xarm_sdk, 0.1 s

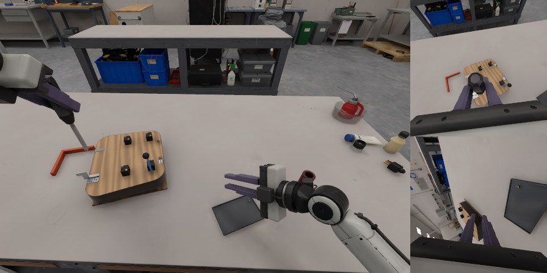R 489 -63 120, 54 68 -49, -65 -4 -76, 20. L 524 351 360, 60 1 -80, 1 -100 0, 31. Base. Camera 155 3 592, 76 2 -66, 3 -100 0
right.set_servo_cartesian([489.4, -63.3, 120.4, -122.9, 24.7, -53.5])
right.set_gripper_position(134)
left.set_servo_cartesian([523.7, 351.4, 360.3, -179.7, -37.1, 0.2])
left.set_gripper_position(204)
base.move(0.0, 0.0, 0.0)

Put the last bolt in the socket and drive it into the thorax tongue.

right.set_servo_cartesian([490.8, -68.8, 115.2, -125.4, 16.5, -50.4])
right.set_gripper_position(197)
left.set_servo_cartesian([524.7, 382.5, 329.3, -179.7, -37.1, 0.2])
left.set_gripper_position(140)
